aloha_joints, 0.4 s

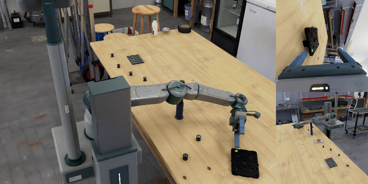R joints 84 94 -62 29 -3 97 20, -196 -593 82, -80 52 -29, -25 16 96, 107. Torso joints 489. Base. Camera -995 210 1006, 79 -30 -54, -36 -93 -1
[1.462, 1.643, -1.083, 0.503, -0.048, 1.693, 0.343, 0.98, 0.489, 0.000, 0.000, 0.000]

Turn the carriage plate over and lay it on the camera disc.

[1.438, 1.628, -1.080, 0.624, -0.048, 1.599, 0.354, 0.98, 0.489, 0.000, 0.000, 0.000]
